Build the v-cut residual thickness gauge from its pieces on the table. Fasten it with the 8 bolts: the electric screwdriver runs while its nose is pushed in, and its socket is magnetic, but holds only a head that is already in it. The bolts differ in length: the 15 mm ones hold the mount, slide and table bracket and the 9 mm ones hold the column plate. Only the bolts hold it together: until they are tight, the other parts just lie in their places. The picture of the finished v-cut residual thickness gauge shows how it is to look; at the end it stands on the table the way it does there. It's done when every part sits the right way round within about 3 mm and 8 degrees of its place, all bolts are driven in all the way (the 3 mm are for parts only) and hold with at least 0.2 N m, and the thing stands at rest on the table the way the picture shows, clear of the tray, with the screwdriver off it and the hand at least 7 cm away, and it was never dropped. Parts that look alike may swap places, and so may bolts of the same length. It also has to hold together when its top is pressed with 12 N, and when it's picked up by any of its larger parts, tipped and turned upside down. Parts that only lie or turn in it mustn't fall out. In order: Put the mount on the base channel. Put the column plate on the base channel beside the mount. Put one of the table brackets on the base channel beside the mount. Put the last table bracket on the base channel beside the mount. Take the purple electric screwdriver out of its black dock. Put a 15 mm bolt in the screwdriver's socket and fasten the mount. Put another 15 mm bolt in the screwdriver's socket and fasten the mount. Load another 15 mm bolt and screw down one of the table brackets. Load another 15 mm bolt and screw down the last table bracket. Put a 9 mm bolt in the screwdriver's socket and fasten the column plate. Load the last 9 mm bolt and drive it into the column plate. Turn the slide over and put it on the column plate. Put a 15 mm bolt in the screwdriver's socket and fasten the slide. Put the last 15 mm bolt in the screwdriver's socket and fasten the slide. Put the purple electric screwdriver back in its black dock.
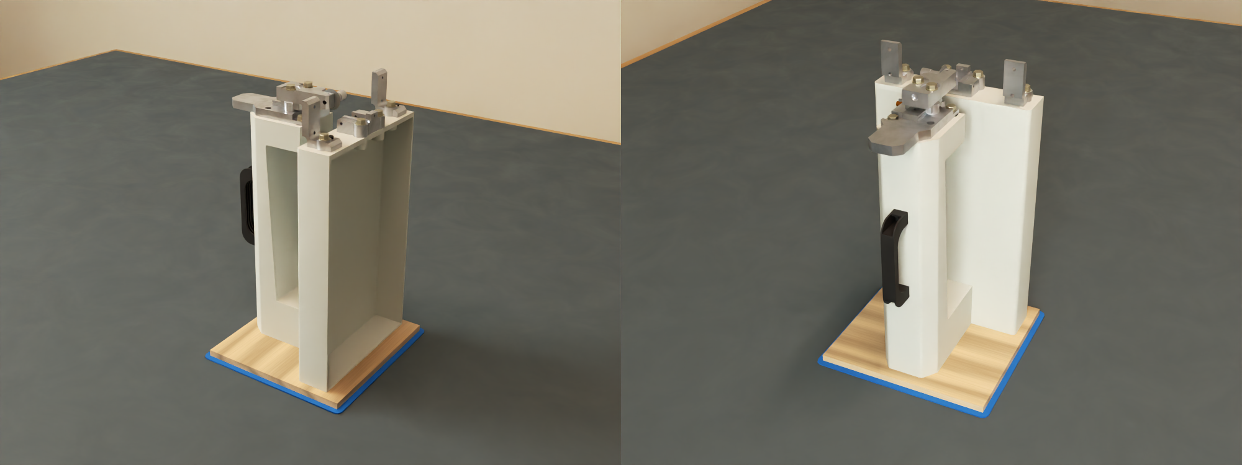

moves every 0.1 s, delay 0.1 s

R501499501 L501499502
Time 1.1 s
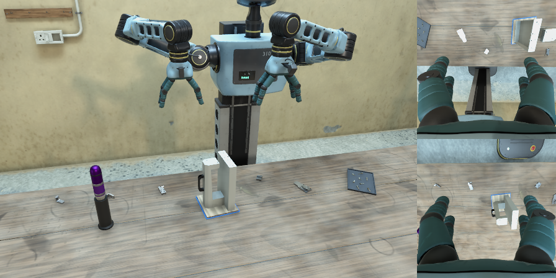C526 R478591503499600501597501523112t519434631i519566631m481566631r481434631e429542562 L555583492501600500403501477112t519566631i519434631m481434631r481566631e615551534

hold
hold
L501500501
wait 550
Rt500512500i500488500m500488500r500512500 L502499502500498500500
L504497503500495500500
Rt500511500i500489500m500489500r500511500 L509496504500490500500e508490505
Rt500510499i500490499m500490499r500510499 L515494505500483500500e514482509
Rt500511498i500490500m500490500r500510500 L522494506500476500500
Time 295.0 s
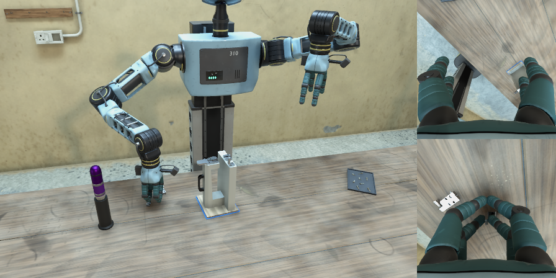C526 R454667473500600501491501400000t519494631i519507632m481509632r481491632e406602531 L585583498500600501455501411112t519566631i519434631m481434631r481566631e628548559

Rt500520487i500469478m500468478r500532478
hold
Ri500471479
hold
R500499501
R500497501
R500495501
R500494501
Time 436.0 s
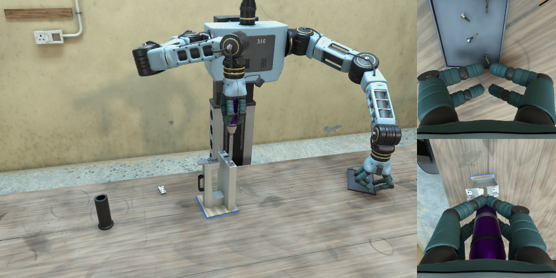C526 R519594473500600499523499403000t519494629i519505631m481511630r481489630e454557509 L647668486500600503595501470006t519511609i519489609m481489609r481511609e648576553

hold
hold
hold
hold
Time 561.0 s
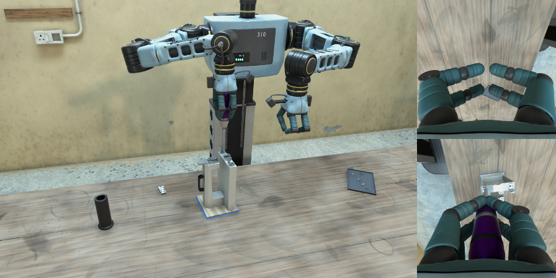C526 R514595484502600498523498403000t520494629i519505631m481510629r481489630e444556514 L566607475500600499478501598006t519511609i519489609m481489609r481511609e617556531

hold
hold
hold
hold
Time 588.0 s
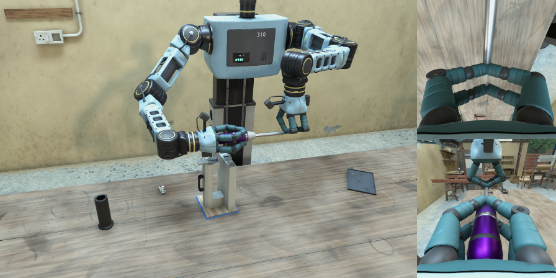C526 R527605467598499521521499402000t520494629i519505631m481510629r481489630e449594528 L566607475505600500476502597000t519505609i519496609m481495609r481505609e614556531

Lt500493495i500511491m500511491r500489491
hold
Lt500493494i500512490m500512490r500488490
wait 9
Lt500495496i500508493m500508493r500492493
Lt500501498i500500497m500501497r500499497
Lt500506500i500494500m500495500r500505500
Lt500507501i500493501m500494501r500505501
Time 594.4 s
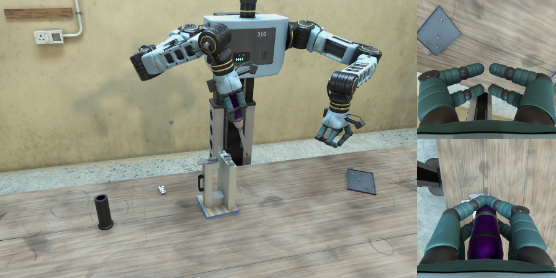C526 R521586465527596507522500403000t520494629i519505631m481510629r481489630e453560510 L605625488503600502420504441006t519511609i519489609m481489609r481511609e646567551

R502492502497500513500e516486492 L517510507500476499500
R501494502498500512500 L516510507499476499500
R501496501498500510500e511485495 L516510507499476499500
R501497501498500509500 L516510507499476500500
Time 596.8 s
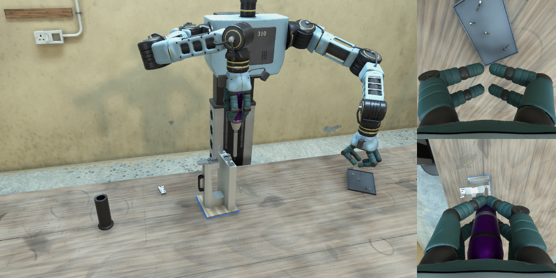C526 R522588465502600502523501403000t520494629i519505631m481510629r481489630e459551506 L637651498500600503572502431006t519511609i519489609m481489609r481511609e656574568

L511515506500476500500
L511515506500476499500
L510516505500476499500
L509516504500476499500
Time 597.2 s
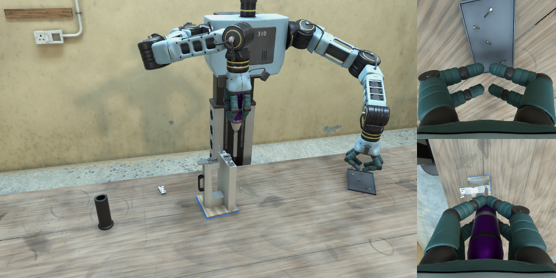C526 R522588465502600501523501403000t520494629i519505631m481510629r481489630e460551506 L642657499499600503591502458006t519511609i519489609m481489609r481511609e656577570

L507517504499476499500
L507516503499477499500
L506515503499479499500
L506514502500481500500
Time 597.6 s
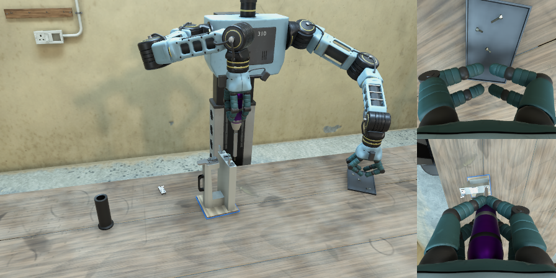C526 R522588465502600502523501403000t520494629i519505631m481510629r481489630e460551506 L645662500499600503598502482006t519511609i519489609m481489609r481511609e655579570

L504512502500485500500
L503509502500488500500
L501505502500492499500
hold
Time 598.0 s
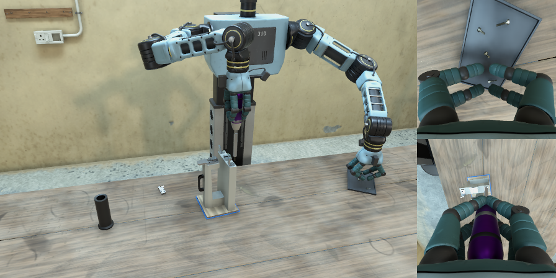C526 R522588465502600501523501403000t520494629i519505631m481510629r481489630e460551506 L647667500498600503600502500006t519511609i519489609m481489609r481511609e654581570

hold
hold
L500499501
hold
hold
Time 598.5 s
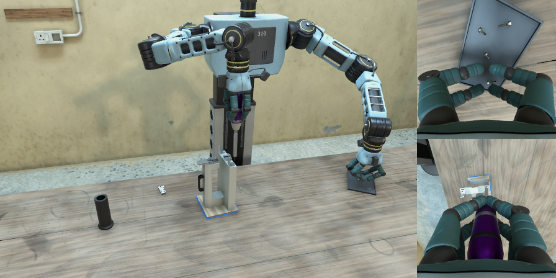C526 R522588465502600502523501403000t520494629i519505631m481510629r481489630e460551506 L647667501499600503600501502006t519511609i519489609m481489609r481511609e653581570

L500500501500499500500
L500502501500497500500
L500502501500496500500
hold
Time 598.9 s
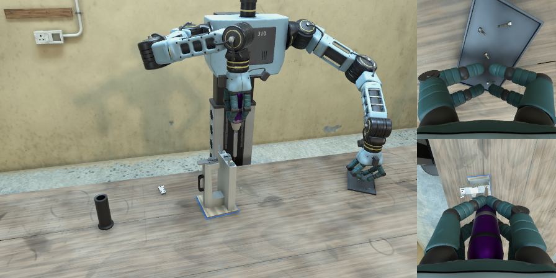C526 R522588465502600501523501403000t520494629i519505631m481510629r481489630e460551506 L647668501499600503600501504006t519511609i519489609m481489609r481511609e653581570

hold
hold
hold
hold
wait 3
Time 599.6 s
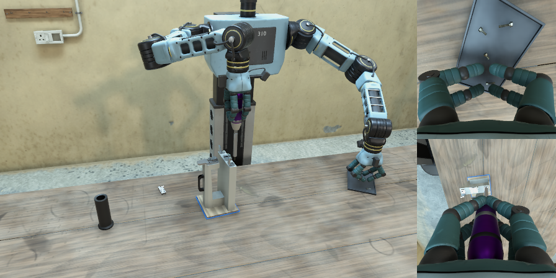C526 R522588465502600502523501403000t520494629i519505631m481510629r481489630e460551506 L647668501499600503600501506006t519511609i519489609m481489609r481511609e653581570

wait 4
L499500501
hold
hold
hold
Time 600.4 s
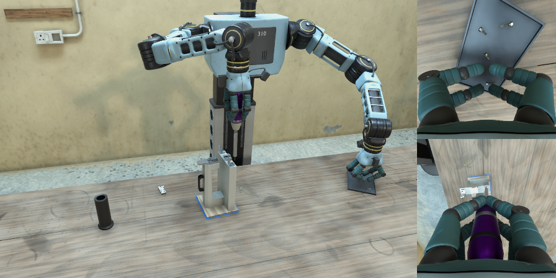C526 R522588465502600502523501403000t520494629i519505631m481510629r481489630e460551506 L647668501499600503600501506006t519511609i519489609m481489609r481511609e653582570

hold
hold
hold
hold
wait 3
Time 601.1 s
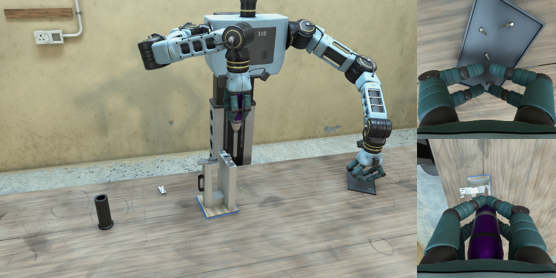C526 R522588465502600502523501403000t520494629i519505631m481510629r481489630e460551506 L647668501499600503600501506006t519511609i519489609m481489609r481511609e653582570

hold
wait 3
R499499501
R497499501
R496500500
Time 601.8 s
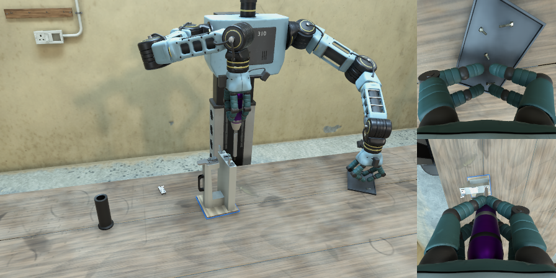C526 R522588465502600501523501403000t520494629i519505631m481510629r481489630e460551506 L647668501499600503600501506006t519511609i519489609m481489609r481511609e653582570

R495502500
R496504499
R497505500
R499504501
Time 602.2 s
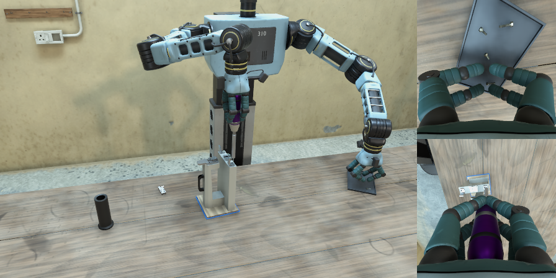C526 R520589464502600502523501403000t520494629i519505631m481510629r481489630e459552507 L647668501499600503600501506006t519511609i519489609m481489609r481511609e653582570

hold
hold
hold
hold
hold
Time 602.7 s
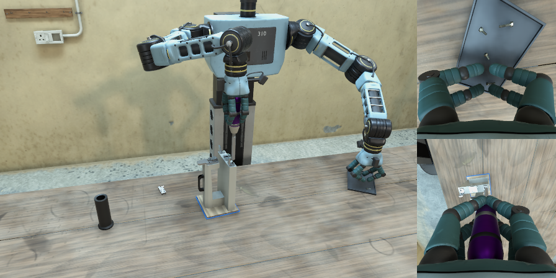C526 R520590464502600502523501403000t520494629i519505631m481510629r481489630e459552507 L647668501499600503600501506006t519511609i519489609m481489609r481511609e653582570

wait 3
R499499501
hold
R499500501
R499501501
R499502501
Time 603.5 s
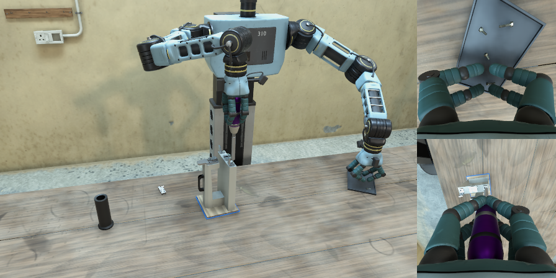C526 R520590464502600502523501403000t520494629i519505631m481510629r481489630e458552507 L647668501499600503600501506006t519511609i519489609m481489609r481511609e653582570

R499502501
R499503502
R499503502
hold
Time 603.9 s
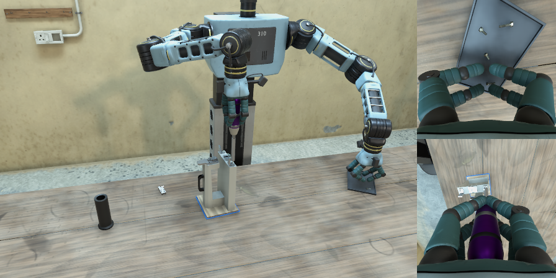C526 R520591464502600502523501403000t520494629i519505631m481510629r481489630e458553507 L647668501499600503600501506006t519511609i519489609m481489609r481511609e653582570

R499501501
hold
hold
hold
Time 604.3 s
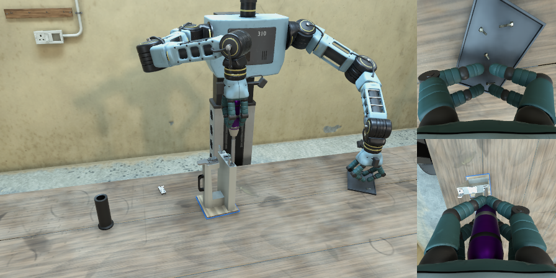C526 R520592464502600502523501403000t520494629i519505631m481510629r481489630e458553507 L647668501499600503600501506006t519511609i519489609m481489609r481511609e653582570

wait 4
R499500502
R499501501
R499502501
R499502501
R499503501
hold
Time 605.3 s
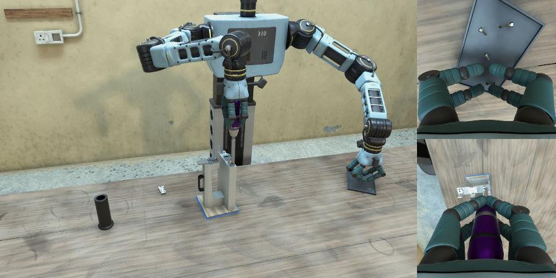C526 R520593464502600501523501403000t520494629i519505631m481510629r481489630e458553507 L647668501499600503600501506006t519511609i519489609m481489609r481511609e653582569

hold
hold
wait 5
R499503501
hold
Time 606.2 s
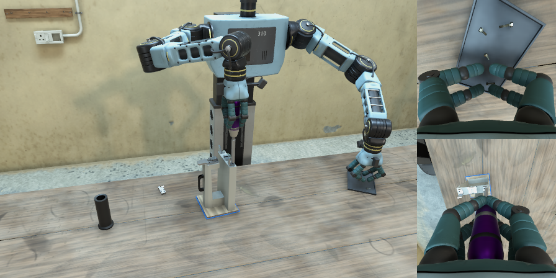C526 R520593464502600501523501403000t520494629i519505631m481510629r481489630e458554507 L647668501499600503600501506006t519511609i519489609m481489609r481511609e653582569

R499503500
hold
hold
R499503501
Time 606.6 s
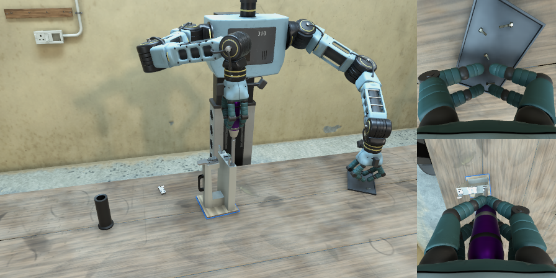C526 R520593464502600501523501403000t520494629i519505631m481509629r481489630e458554507 L647668501499600503600501506006t519511609i519489609m481489609r481511609e653582569

hold
hold
R498503502
hold
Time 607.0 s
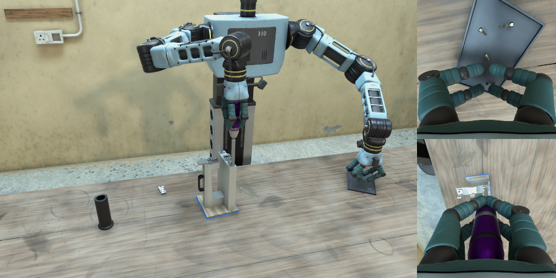C526 R520593464502600501523501403000t520494629i519505631m481509629r481489630e458554507 L647668501499600503600501506006t519511609i519489609m481489609r481511609e653582569

hold
hold
hold
R499503500
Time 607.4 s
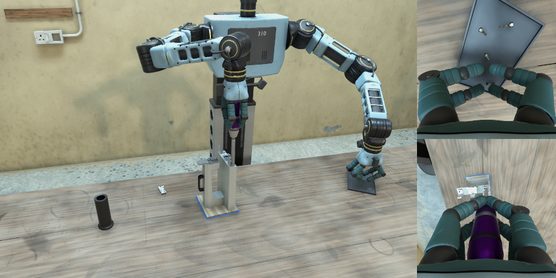C526 R520593464502600501523501403000t520494629i519505631m481509629r481489630e458554507 L647668501499600503600501506006t519511609i519489609m481489609r481511609e653582569

hold
hold
hold
hold
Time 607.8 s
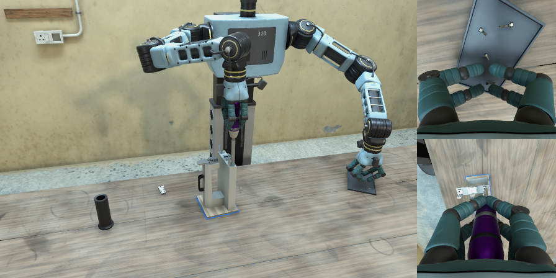C526 R520594464502600501523501403000t520494629i519505631m481510629r481489630e458554507 L647668501499600503600501506006t519511609i519489609m481489609r481511609e653582569

hold
hold
hold
R499503501
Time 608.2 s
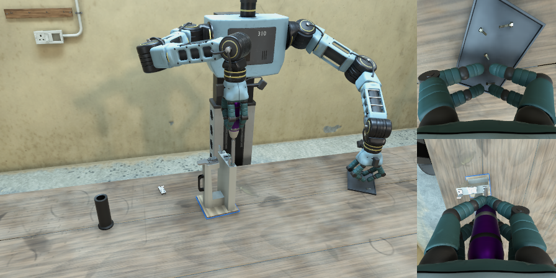C526 R520594464502600501523501403000t520494629i519505631m481510629r481489630e458554507 L647668501499600503600501506006t519511609i519489609m481489609r481511609e653582569

hold
hold
hold
hold
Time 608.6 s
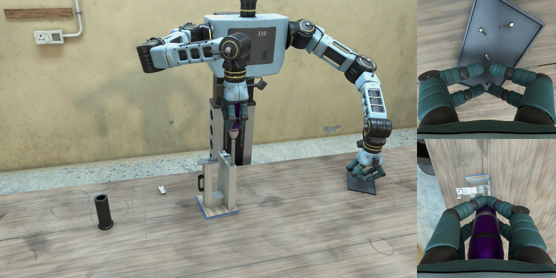C526 R520594464502600501523501403000t520494629i519505631m481509629r481489630e458554507 L647668501499600503600501506006t519511609i519489609m481489609r481511609e653582569

hold
R498503501
hold
hold
